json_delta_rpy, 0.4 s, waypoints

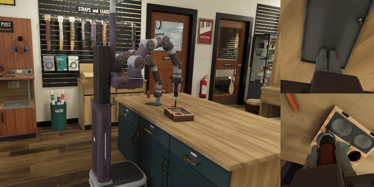R 499 -93 206, 0 0 -100, 53 -85 0, 31. L 519 248 16, 0 0 -100, 81 59 0, 6. Base. Camera -626 -1690 554, 43 88 -19, 90 -43 3

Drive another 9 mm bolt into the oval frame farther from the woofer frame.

{"right": {"position": {"x": -1.1, "y": -0.2, "z": -3.9}, "rotation": {"roll": 0.1, "pitch": -0.1, "yaw": 0.0}, "grip": 0.00}, "left": {"position": {"x": 0.2, "y": -0.2, "z": 1.4}, "rotation": {"roll": 0.1, "pitch": -0.1, "yaw": 0.0}, "grip": 0.06}, "base": {"forward": -0.1, "left": 0.1, "turn_left": 0.0}}
